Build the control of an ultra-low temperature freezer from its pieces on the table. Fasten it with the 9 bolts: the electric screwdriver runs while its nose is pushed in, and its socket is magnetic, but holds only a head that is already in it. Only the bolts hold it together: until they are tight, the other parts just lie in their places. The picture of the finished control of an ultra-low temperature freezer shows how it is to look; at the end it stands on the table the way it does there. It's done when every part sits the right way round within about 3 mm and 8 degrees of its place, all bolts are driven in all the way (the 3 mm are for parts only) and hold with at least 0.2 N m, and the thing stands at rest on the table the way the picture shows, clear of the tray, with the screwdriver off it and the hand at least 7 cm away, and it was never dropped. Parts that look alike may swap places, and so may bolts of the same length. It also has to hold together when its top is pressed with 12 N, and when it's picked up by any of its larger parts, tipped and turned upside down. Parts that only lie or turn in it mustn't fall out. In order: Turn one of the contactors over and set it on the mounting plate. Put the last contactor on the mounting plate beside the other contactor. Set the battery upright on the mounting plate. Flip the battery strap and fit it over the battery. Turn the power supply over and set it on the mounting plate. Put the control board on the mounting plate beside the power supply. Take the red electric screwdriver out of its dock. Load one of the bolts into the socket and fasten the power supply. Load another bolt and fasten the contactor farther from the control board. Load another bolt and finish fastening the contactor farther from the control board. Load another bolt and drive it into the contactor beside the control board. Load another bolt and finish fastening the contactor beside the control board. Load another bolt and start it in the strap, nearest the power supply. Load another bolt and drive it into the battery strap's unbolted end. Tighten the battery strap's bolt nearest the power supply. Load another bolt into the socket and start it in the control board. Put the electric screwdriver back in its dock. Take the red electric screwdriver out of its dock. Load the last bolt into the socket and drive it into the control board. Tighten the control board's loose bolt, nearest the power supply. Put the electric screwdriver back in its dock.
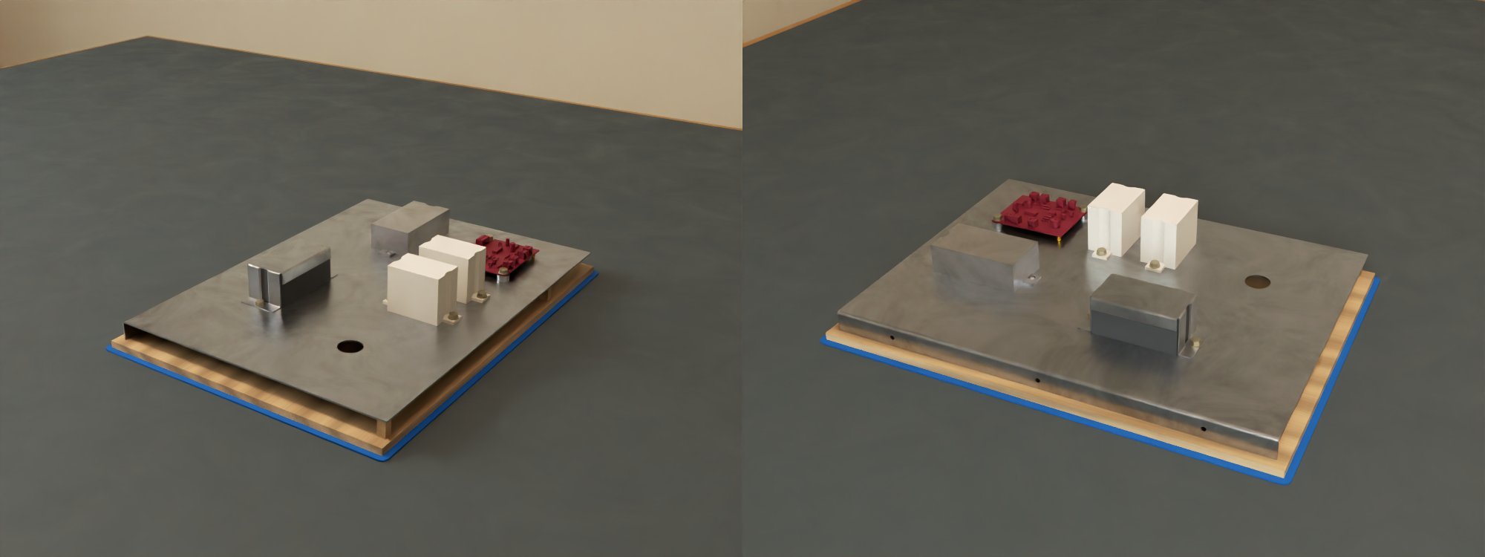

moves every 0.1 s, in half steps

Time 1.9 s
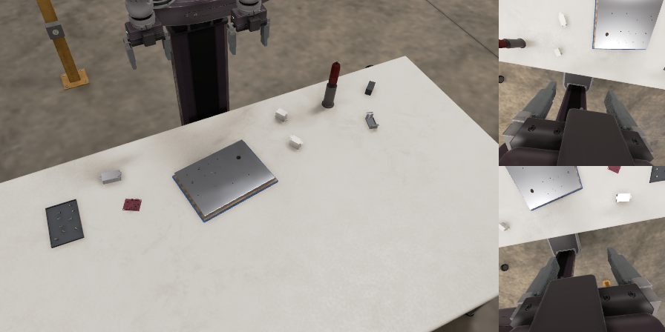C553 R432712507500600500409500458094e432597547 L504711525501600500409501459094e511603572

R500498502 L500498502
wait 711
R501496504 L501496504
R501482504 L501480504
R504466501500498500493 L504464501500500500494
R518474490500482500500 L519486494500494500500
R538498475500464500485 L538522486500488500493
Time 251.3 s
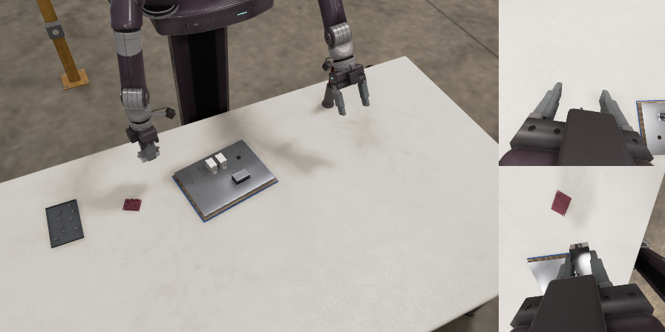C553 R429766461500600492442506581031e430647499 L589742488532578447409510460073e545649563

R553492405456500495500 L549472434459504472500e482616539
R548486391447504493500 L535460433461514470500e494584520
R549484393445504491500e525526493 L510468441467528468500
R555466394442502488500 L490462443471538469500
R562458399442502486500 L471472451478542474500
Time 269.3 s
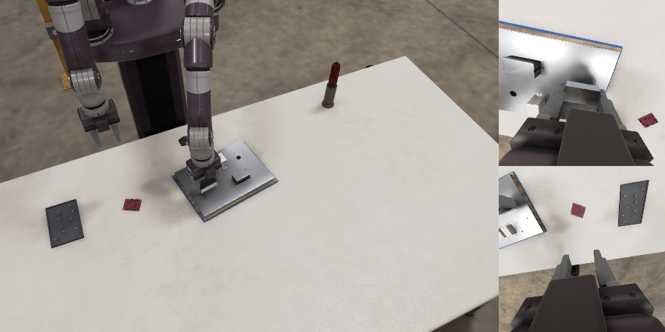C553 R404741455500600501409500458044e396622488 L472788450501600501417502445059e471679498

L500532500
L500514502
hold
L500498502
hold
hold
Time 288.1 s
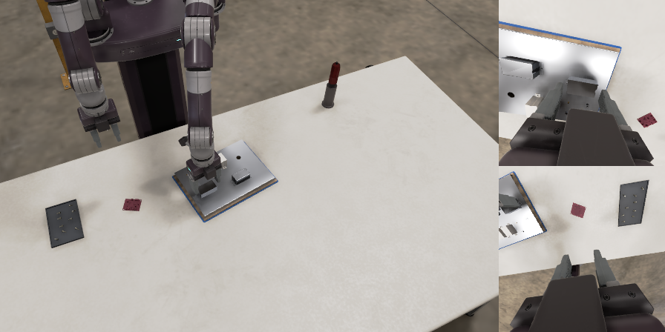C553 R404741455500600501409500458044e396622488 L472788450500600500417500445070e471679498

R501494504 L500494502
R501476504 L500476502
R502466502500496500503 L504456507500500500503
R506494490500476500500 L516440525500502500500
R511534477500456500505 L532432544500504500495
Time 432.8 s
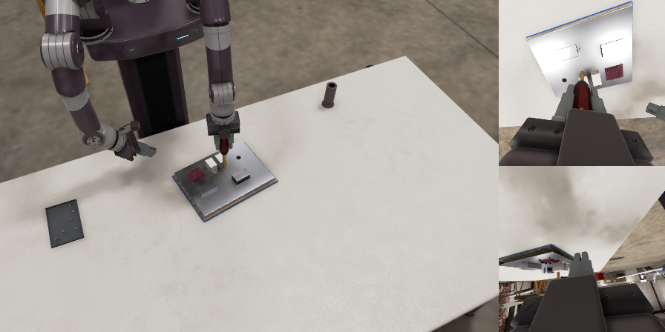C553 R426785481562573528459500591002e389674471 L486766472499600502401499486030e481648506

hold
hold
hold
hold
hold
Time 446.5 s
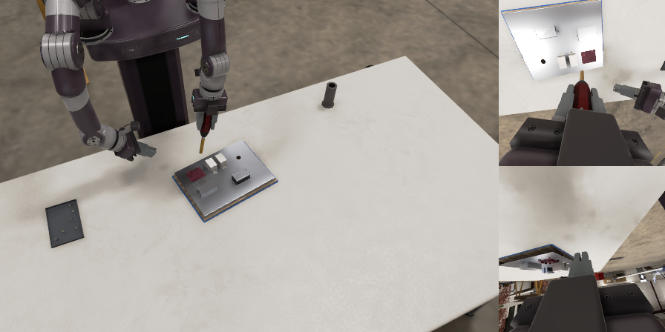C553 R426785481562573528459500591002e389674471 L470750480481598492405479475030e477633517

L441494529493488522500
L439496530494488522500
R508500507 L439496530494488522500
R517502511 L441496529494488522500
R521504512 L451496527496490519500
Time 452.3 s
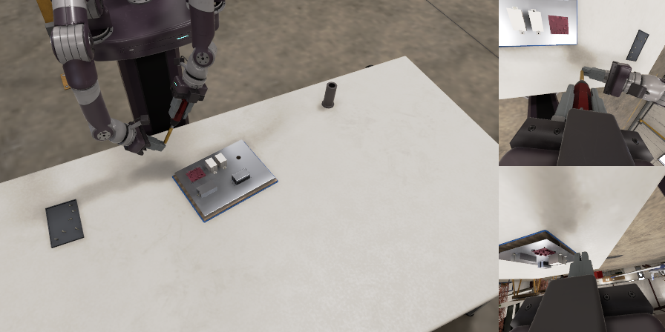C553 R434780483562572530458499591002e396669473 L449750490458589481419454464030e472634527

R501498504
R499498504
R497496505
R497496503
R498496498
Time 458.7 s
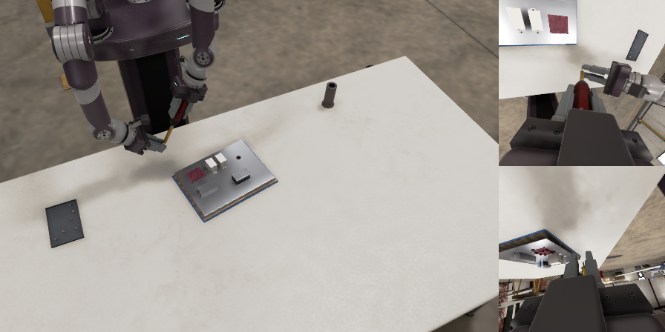C553 R434780484562572530458499591016e396669473 L448750490458589481419454464030e472635527

R496506501
R489514496
R475510489502500502500
R461500480503500503503
R443500463498502511500 L510496500501502494500
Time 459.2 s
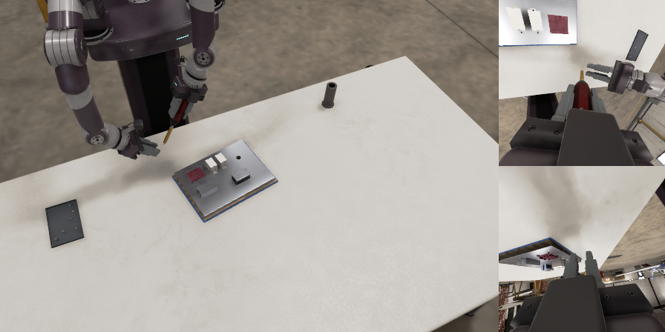C553 R427782480561573531458497591019e392671471 L449750490458589481419454464030e472634527

R431504445492502520497 L524496499501506487500
R426506434487500525500 L536498496501510484500
R423506429484500528500 L542500495502512481500
R420506425484502530500 L546498494504514479500
R420506425484502530500 L546500496506514478500
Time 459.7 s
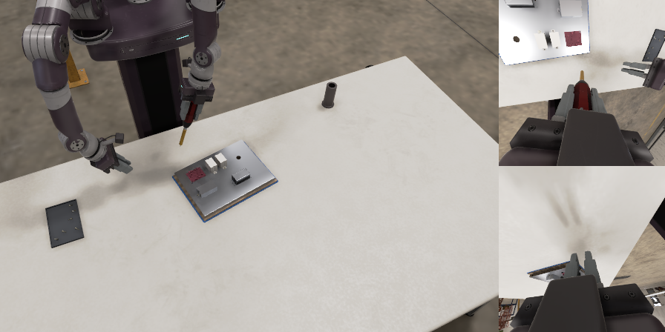C553 R406784461543588521460498592014e382666468 L459750488472595487409469473030e474632524

R421506427486500530500 L546500494504512479500
R421506427486502532496 L544502495504512479500
R421504427486502532500 L544502495506514478500
R423504427486502530500 L544504497507514478500
R423504427486502530500 L544506495507514478500
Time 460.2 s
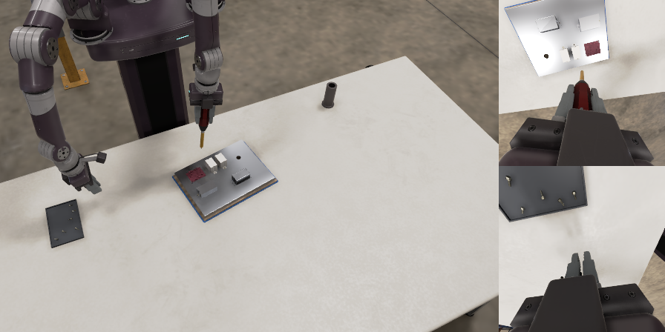C553 R384786442518598510462498593010e377665464 L471751485490599495402489484030e475630518

R421504427484502530500 L544506495506514480500
R423502429484502530500 L536520496504512483500
R426502430486502530503 L526534498503508487500
R439512444489502525503 L514540499
R457526460491500516503 L506536499
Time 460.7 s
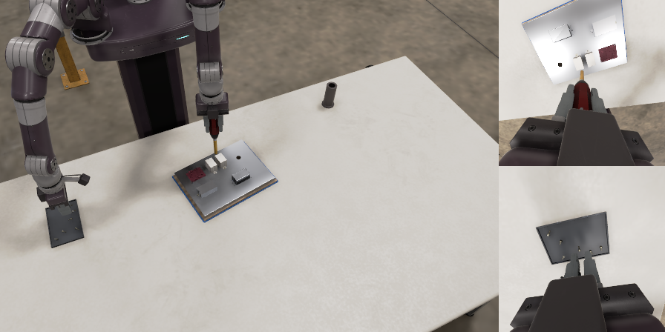C553 R365789425495600499464499593013e373671462 L478759483500600498400500491030e475636512

R479534480494500510496 L502522502
R494534493 L501506504
R500522502 L501498504
hold
hold
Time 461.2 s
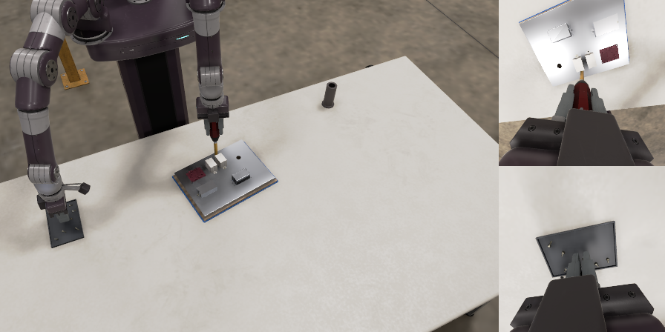C553 R363795423492600497464500593007e373678461 L478762483500600498400500491030e476639510

hold
hold
hold
hold
hold
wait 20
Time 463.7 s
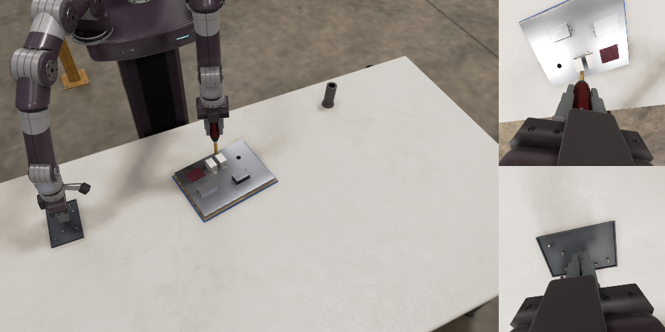C553 R363795423492600497464500593007e373678461 L478762483500600498400500491030e476639510

hold
hold
hold
hold
hold
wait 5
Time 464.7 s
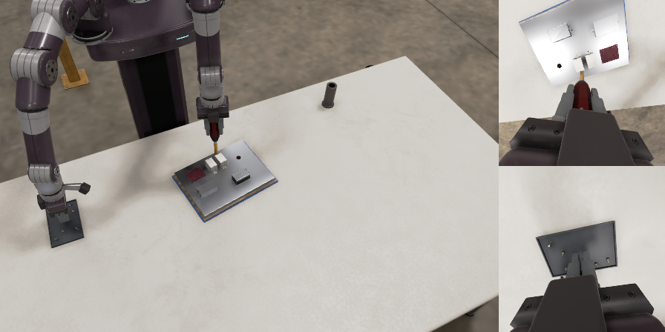C553 R363795423492600497464500593007e373678461 L478762483500600498400500491030e476639510

hold
hold
hold
hold
hold
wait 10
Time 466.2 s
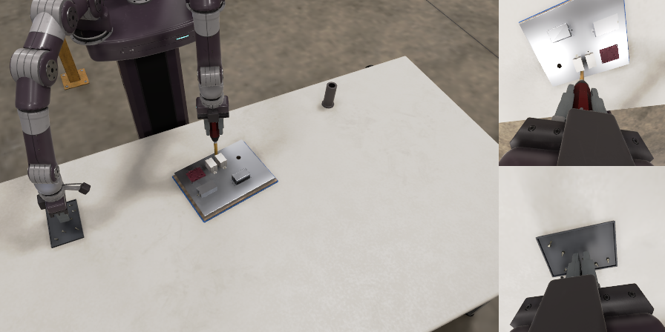C553 R363795423492600497464500593007e373678461 L478762483500600498400500491030e476639510

hold
hold
hold
hold
hold
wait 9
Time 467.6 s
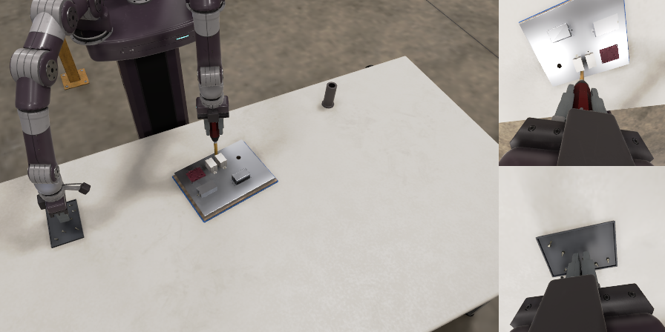C553 R363795423492600497464500593007e373678461 L478762483500600498400500491030e476639510

hold
hold
hold
hold
hold
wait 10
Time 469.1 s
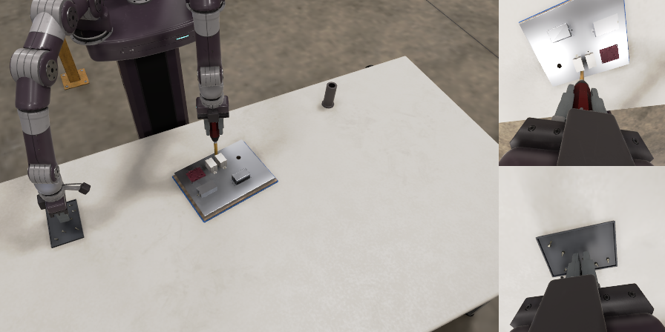C553 R363795423492600497464500593007e373678461 L478762483500600498400500491030e476639510

hold
hold
hold
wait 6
R500504502500498500500 L502498502
R500510502498494500500 L504500499
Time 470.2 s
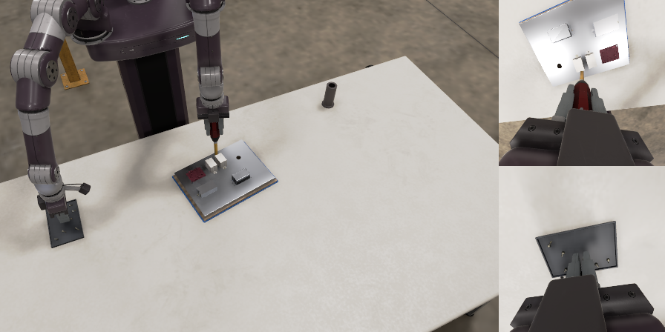C553 R363796423492600497463500593007e373679461 L478762483500600498400500491030e476639510

R500512502 L504502499
R500512502 L502502502
R500508502
R500506502 L499498504
L499498504
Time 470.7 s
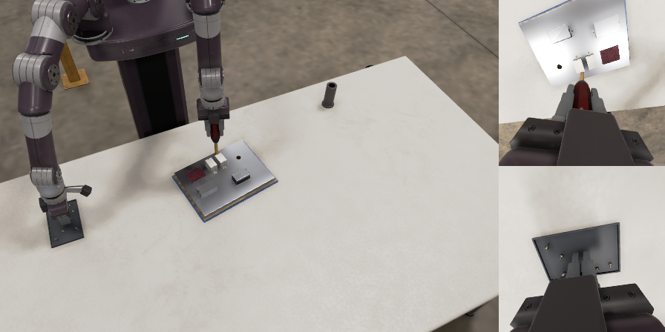C553 R363799423492600497462500592007e373682461 L478763483500600498400500491030e476640510

R500500502500500500503 L500498502
R500500502500500500503 L502498500
R500500502500500500503 L502498498
R500500502500500502497 L504498499
R501500504500500502489 L505498503
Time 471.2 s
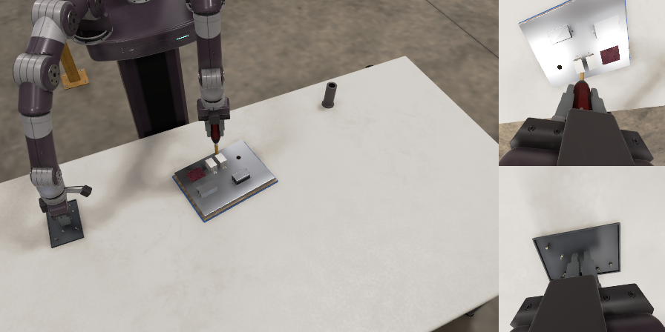C553 R363799422492600497462500592002e373682461 L479763483500600498400500491030e476640509

L503498505
hold
L499498504
L498498502
L498500502
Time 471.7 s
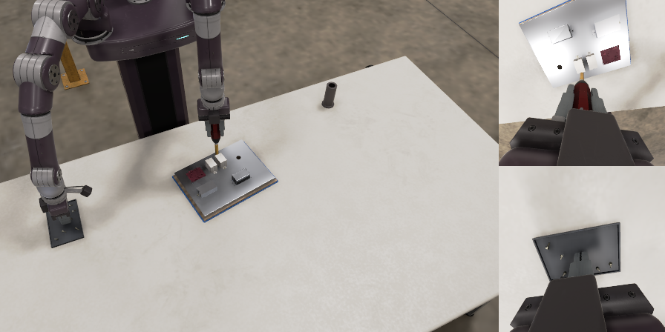C553 R363799423492600497462500592002e373682461 L479763483501600498400500491030e476640509

hold
L498498502500500500500
hold
hold
hold
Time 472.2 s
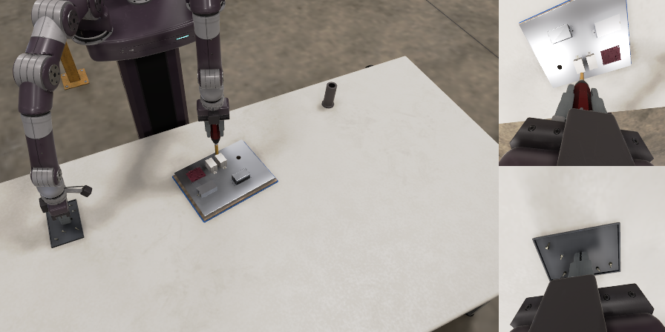C553 R363799423492600497462500592002e373682461 L478763483501600498400501491030e476641509

hold
hold
hold
L500498502500500502500
hold
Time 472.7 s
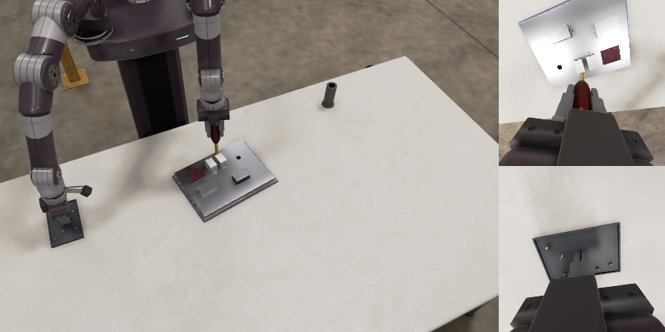C553 R363799423492600497462500592002e373682461 L479763483501600498400501491030e476641509

hold
hold
hold
hold
hold
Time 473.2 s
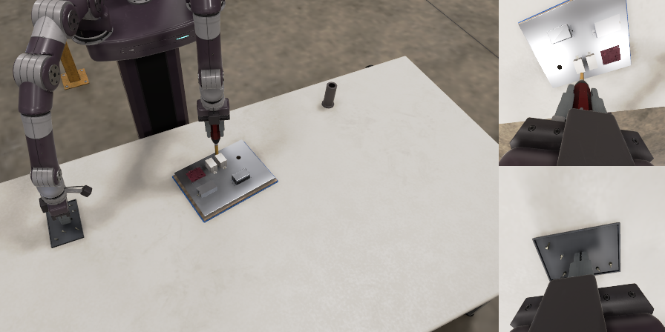C553 R363799423492600497462500592002e373682461 L479763483501600498400501491030e476641509

hold
hold
hold
hold
R501488504
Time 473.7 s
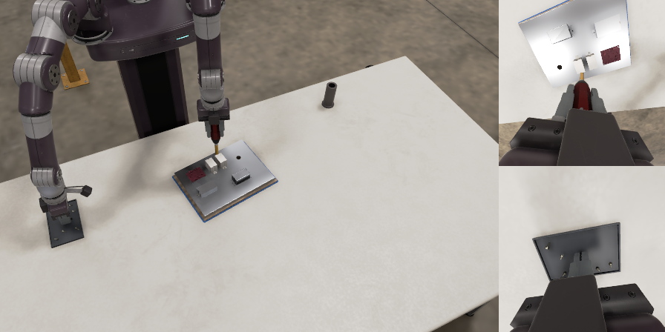C553 R363799423492600497462500592002e373682461 L479763483501600498400501491030e476641509

R499472504
R501452506500500498500 L498500502
R508438510501500496500
R526448525504500491500 L501504504
R545472546509498486500 L501506504
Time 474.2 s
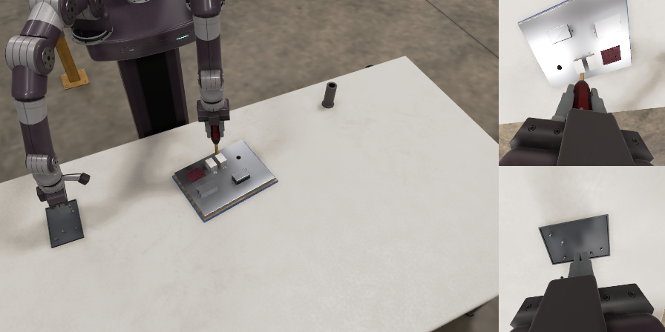C553 R367787426496600498461500592002e373670462 L479764483501600498400501491030e476641509

R555488556510498481500 L498508502
R559494557511500477500 L498506502
R560498559511500477500
R562500558511498477500
R562500560511498477500
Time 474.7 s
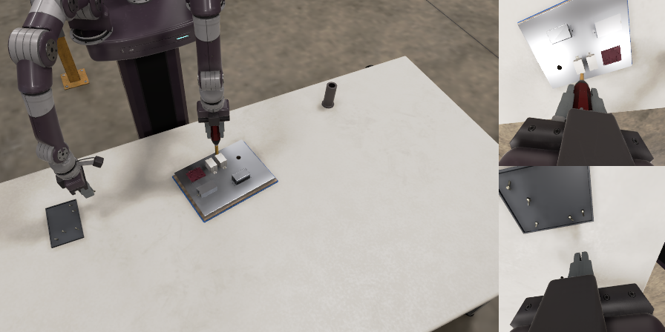C553 R383787441515599508460499592002e376666464 L479764483501600498400501491030e476642509

R562498560509500477500 L499506504
R560498561509500477500
R560498559509498477500
R561496556509498477500
R562496558511500477500
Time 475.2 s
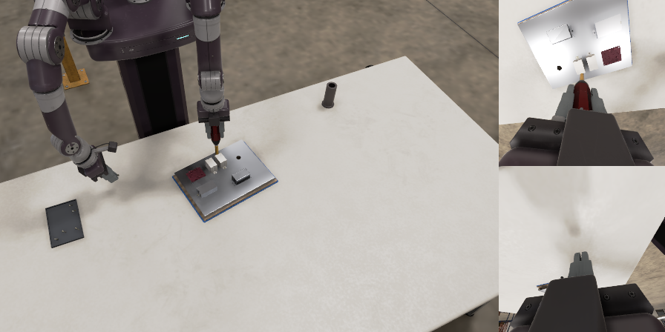C553 R399786456534593516459499591002e380666466 L479765483501600498400501491030e476642509

R560496559511500477500
R560496559511500477500
R560496559511500477500 L499508504
R562494560511500477500 L499506504
R560494559511498477500
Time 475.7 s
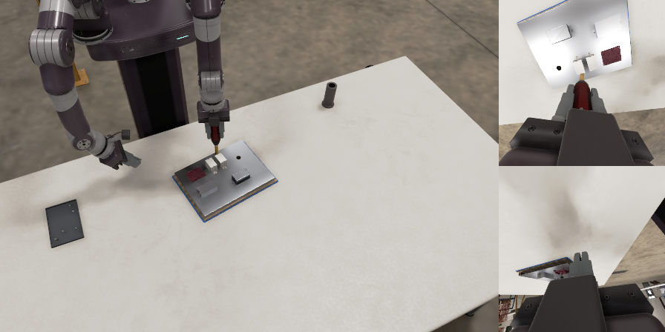C553 R416786472551582525459498591002e385670468 L479765483501600498400501491030e476642508

R557494555507498478500 L499506506500500500500
R549496549506500480500 L499506504
R539496539504500483500
R524498524
R510498510
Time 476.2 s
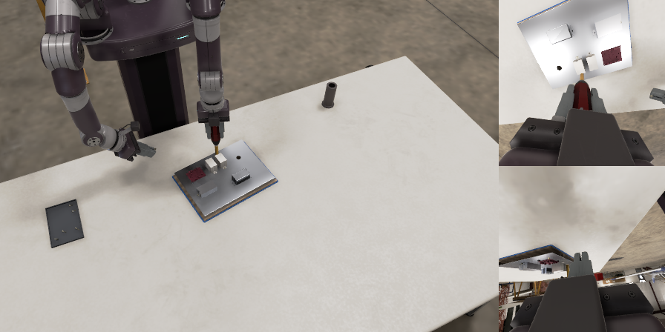C553 R426785481561574529458500591002e389674470 L478765483501600498400501491030e476642508

L499508504
L501506504
hold
hold
L499506504
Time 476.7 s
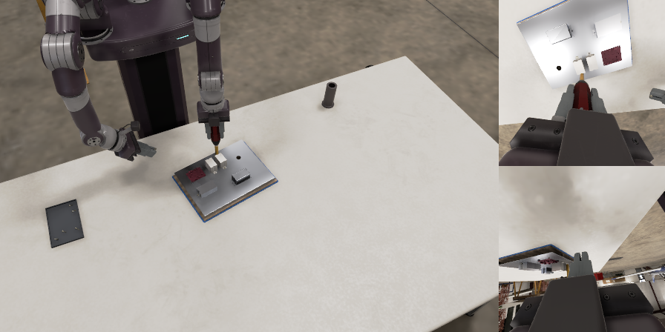C553 R426785481561574529458500591002e389674470 L479765483501600498400501491030e476643508

hold
hold
L501506504
L501508504
hold
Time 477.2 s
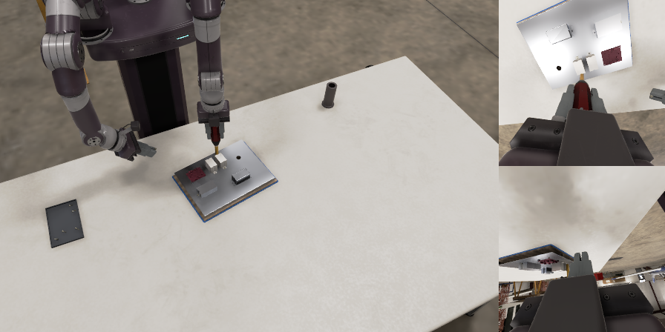C553 R426785481561574529458500591002e389674470 L479765483501600498400501491030e476643508

hold
hold
hold
hold
hold
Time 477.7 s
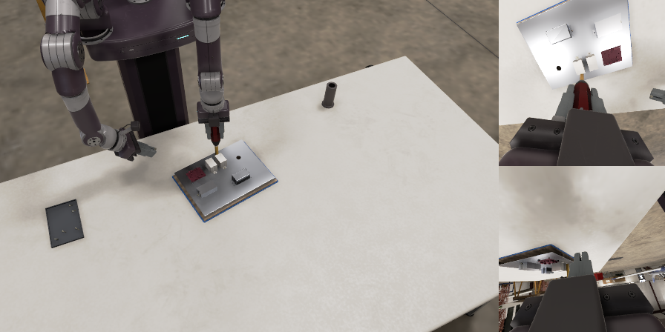C553 R426785481561574529458500591002e389674470 L478766483501600498400501491030e476643508

hold
hold
hold
hold
hold
hold
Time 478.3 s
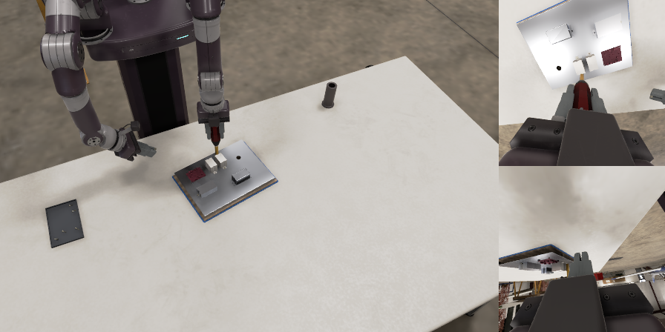C553 R426785481561574529458500591002e389674470 L479766483501600498400501491031e476643508

hold
hold
hold
hold
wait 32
L499498504
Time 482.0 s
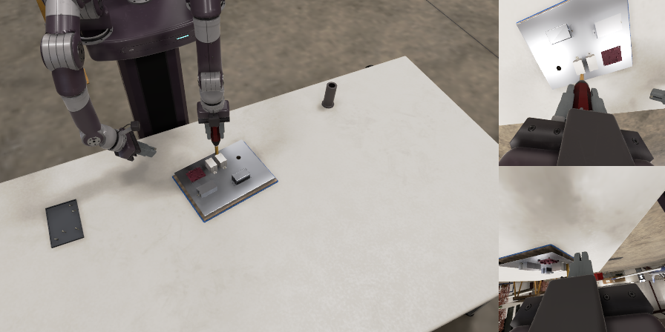C553 R426785481561574529458500591002e389674470 L479766483501600498400501491031e476643508

L501486504
L499476506
L498464509
L492448510498498502500
L486436509497496507500
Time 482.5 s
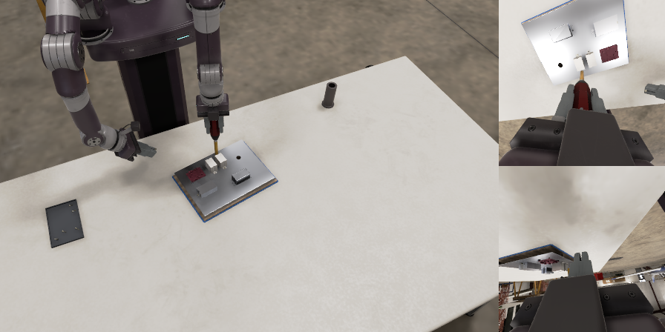C553 R426785481561574529458500591002e389674470 L478758484500600498400500491030e475636512

L473448510496492511500
L463472510496488517500
L457486509494486520500
L457490507493486522500
L457492509493486522500
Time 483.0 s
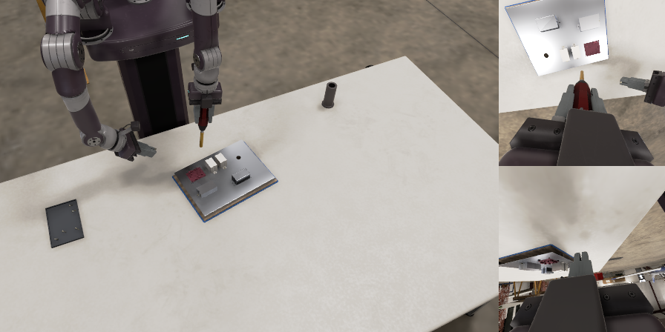C553 R426785481561574529458500591002e389674470 L468750486486599493403485481030e474630518

L457494511493486522500
L455494512494486522500
L453494510495486524500e497508513
R507500505 L453496510495486524500
R516502509 L455498510495486524500
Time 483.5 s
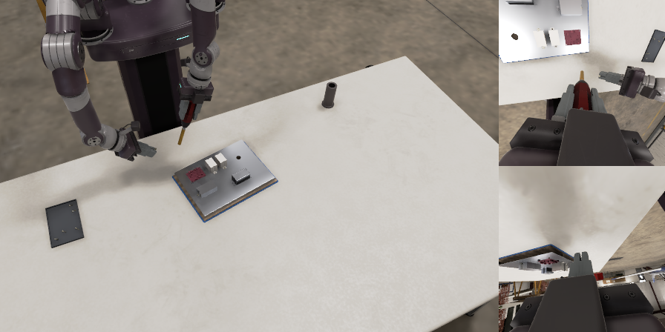C553 R426785481561574529458500591002e390674471 L456750489468594485411465469030e473631523

R521502512 L459498509496488521500
R519504514 L465498508498492517500
R512502510 L479498507498494511500
R505500505 L493496504
hold
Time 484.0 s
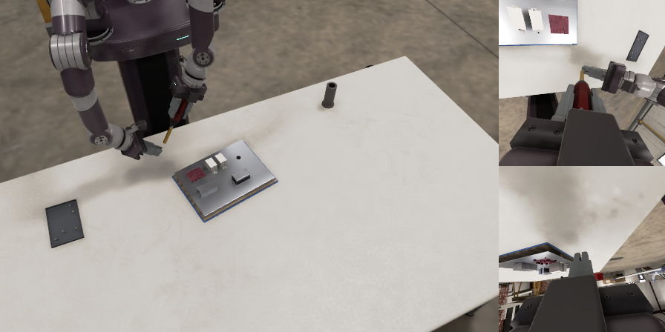C553 R430786483561574529458500591002e393675472 L448750490458589481419454463030e472634525

hold
hold
R500498502 L500498502
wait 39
R505490503503500495500
R513480503508502488500
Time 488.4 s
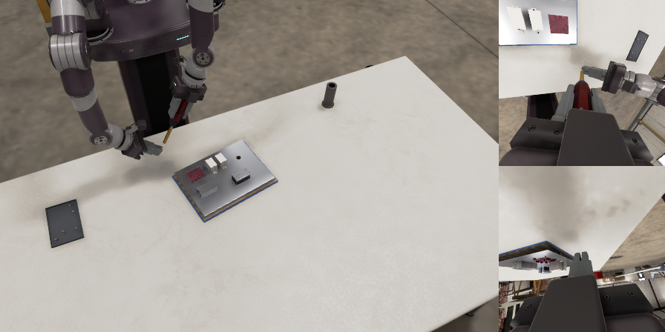C553 R431785483563572530458499591002e393675471 L448750490458589481419454464030e472634525

R515476505508502488500
R511478506504500491500
R509482504
R507488505502500498500
hold
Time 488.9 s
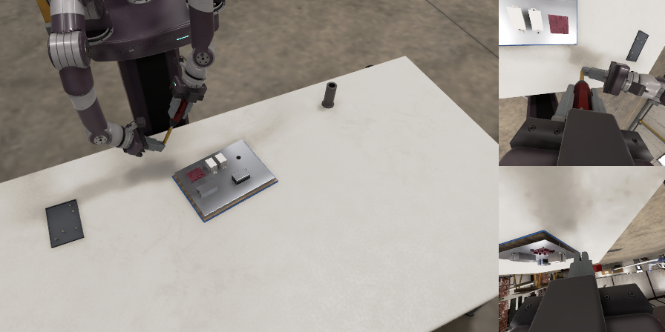C553 R434781484567567532458499591002e393673471 L448750490458589481419454464030e472634525

R503496503
R501498504 L500498502498500502500
R499498506
R497496505 L498498502
R496496501
